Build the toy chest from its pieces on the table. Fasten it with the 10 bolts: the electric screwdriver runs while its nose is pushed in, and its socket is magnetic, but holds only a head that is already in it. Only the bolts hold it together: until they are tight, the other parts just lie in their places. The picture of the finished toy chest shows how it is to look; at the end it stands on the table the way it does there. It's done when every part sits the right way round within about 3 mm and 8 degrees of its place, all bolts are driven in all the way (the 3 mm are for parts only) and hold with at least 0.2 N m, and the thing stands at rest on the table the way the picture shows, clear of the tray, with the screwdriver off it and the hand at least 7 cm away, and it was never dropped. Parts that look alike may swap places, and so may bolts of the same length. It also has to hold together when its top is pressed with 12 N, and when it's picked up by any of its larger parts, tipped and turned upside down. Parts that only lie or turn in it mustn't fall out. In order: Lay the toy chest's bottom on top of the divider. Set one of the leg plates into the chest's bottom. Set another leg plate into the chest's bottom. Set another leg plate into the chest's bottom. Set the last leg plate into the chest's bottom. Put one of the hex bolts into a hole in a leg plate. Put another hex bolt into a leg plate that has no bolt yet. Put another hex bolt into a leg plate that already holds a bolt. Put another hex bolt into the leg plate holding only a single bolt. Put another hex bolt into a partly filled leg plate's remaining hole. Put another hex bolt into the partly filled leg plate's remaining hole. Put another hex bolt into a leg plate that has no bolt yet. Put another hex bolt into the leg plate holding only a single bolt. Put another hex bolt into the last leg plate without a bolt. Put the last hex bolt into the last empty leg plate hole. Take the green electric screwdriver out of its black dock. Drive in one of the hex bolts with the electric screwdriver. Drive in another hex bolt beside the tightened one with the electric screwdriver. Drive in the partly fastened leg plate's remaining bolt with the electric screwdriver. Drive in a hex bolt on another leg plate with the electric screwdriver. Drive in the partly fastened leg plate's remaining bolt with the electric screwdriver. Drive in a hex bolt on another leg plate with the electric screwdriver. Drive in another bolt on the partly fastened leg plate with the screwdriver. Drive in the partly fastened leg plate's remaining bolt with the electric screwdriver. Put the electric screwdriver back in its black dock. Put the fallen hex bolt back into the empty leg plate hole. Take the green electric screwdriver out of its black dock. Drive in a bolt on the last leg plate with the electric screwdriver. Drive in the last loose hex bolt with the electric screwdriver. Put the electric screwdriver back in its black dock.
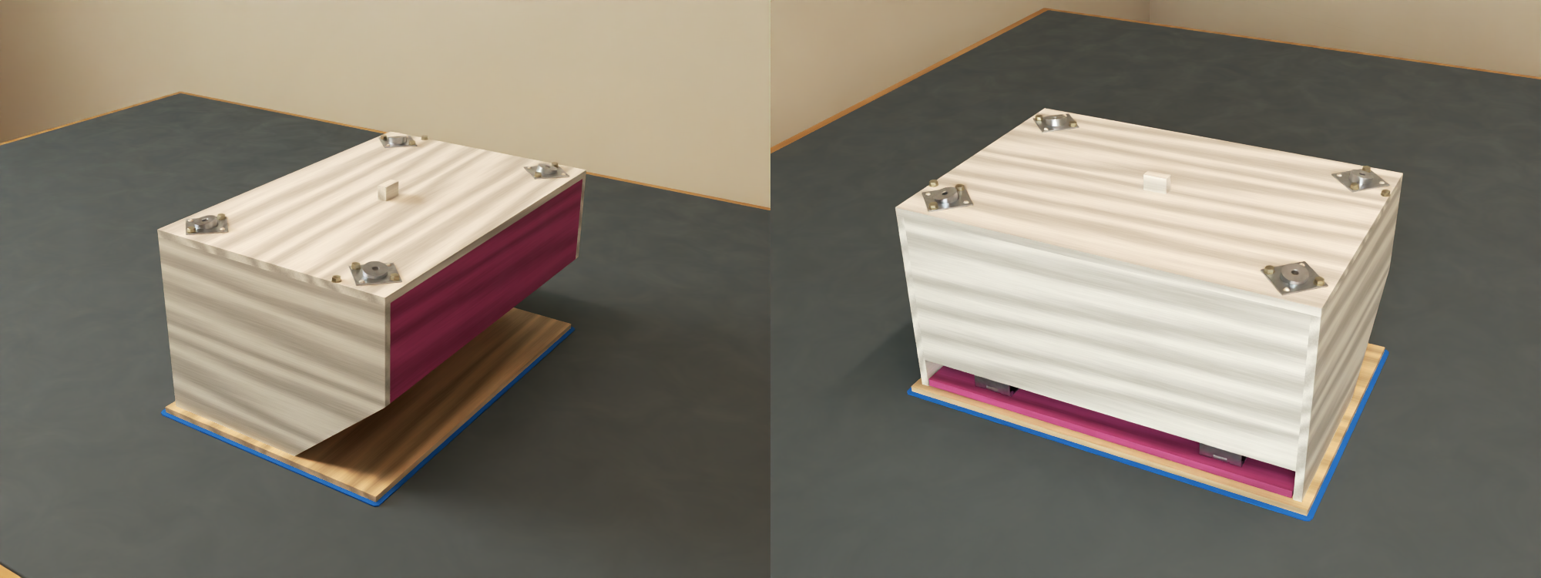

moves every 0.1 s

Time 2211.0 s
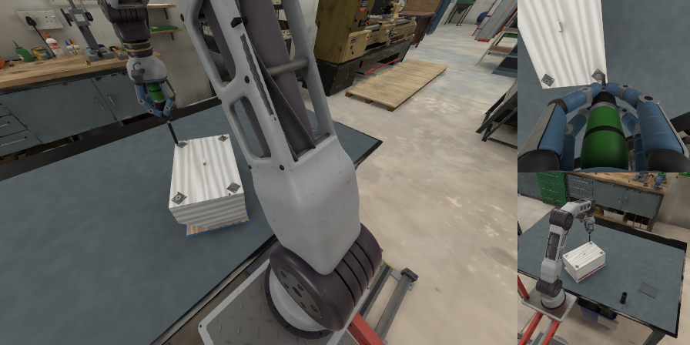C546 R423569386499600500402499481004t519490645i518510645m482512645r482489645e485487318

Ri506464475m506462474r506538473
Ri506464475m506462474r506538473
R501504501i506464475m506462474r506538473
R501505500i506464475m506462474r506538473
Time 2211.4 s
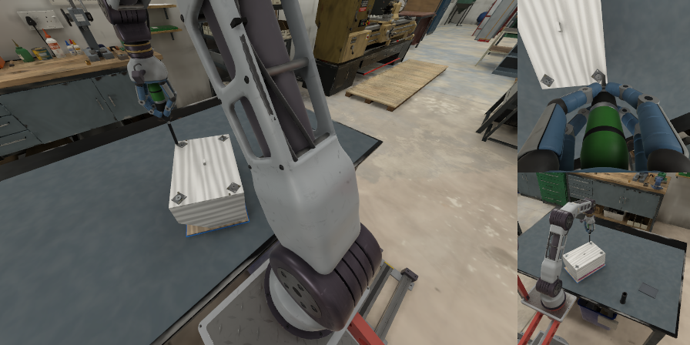C545 R423570386499600500402499481004t519490645i518510645m482512645r482489645e485487318

R500505500i506464475m506462474r506538473
Ri506464475m506462474r506538473
R500505500i506464475m506462474r506538473
Ri506464475m506462474r506538473
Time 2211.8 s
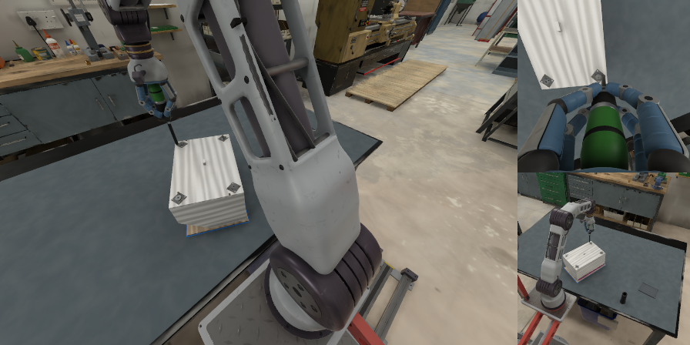C545 R423570386499600500402499481004t519490645i518510645m482512645r482489645e485487318

R500505500i506464475m506462474r506538473
R500505500i506464475m506462474r506538473
R500506500i506464475m506462474r506538473
Ri506464475m506462474r506538473
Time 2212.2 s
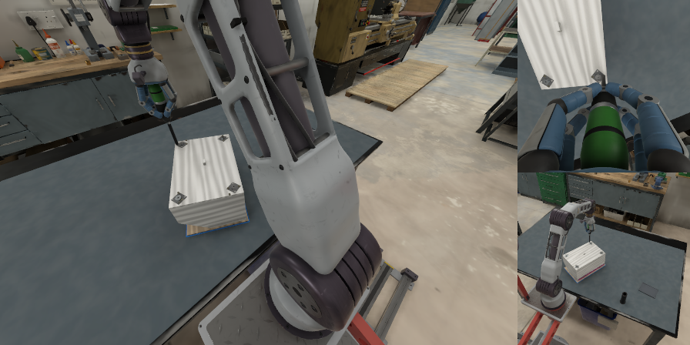C545 R423571386499600500402499481004t519490645i518510645m482512645r482489645e485487318

Ri506464475m506462474r506538473
Ri506464475m506462474r506538473
Ri506464475m506462474r506538473
R500506500i506464475m506462474r506538473
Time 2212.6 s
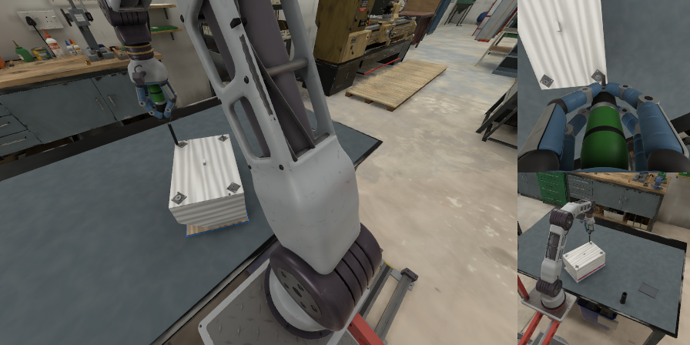C545 R423571386499600500402499481004t519490645i518510645m482512645r482489645e485487318

Ri506464475m506462474r506538473
Ri506464475m506462474r506538473
Ri506464475m506462474r506538473
Ri506464475m506462474r506538473
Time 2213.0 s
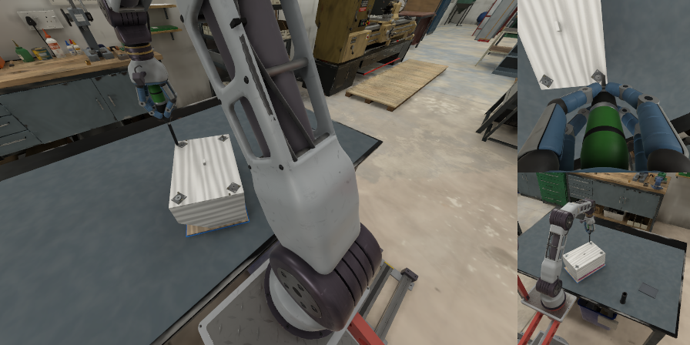C545 R423571386499600500402499481004t519490645i518510645m482512645r482489645e485487318

Ri506464475m506462474r506538473
R500506500i506464475m506462474r506538473
Ri506464475m506462474r506538473
Ri506464475m506462474r506538473
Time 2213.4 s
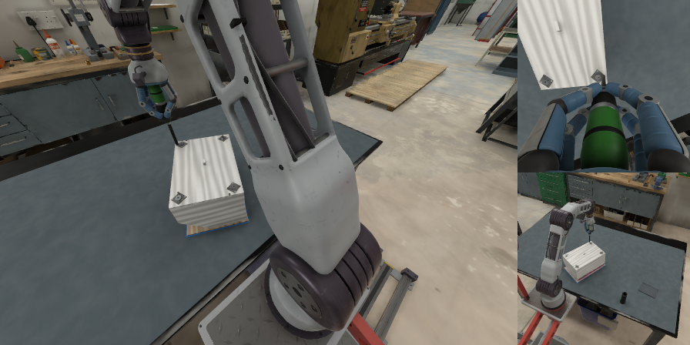C545 R423571386499600500402499481004t519490645i518510645m482512645r482489645e485487319

Ri506464475m506462474r506538473
Ri506464475m506462474r506538473
Ri506464475m506462474r506538473
Ri506464475m506462474r506538473
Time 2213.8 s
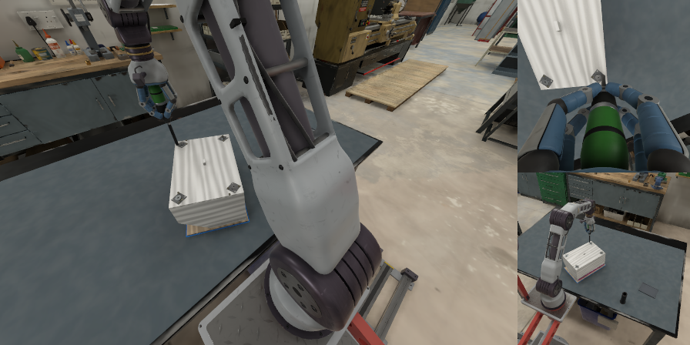C545 R423571386499600500402499481004t519490645i518510645m482512645r482489645e485487319

R500506500i506464475m506462474r506538473
Ri506464475m506462474r506538473
Ri506464475m506462474r506538473
Ri506464475m506462474r506538473
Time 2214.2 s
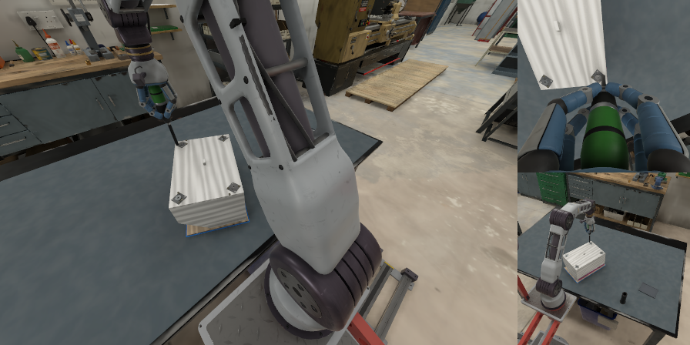C545 R422571386499600500402499481004t519490645i518510645m482512645r482489645e485487319

Ri506464475m506462474r506538473
R501506500i506464475m506462474r506538473
Ri506464475m506462474r506538473
Ri506464475m506462474r506538473
